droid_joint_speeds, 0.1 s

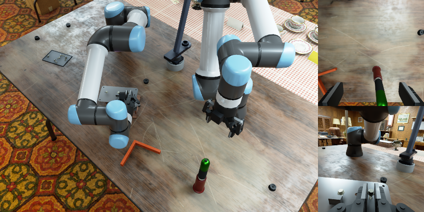R joints 40 69 30 18 89 -4, 400 51 879, -76 -63 -14, -64 76 7, 11. L joints -41 -26 116 91 90 -41, 381 519 1061, 0 0 -100, 0 100 0, 85. Camera 925 739 1859, -46 -43 -78, -68 73 0

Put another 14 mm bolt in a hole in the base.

[0.01, 0.01, 0.00, 0.01, -0.01, 0.00, 1.00, 0.00, 0.00, 0.00, 0.00, 0.00, 0.00, 0.00]
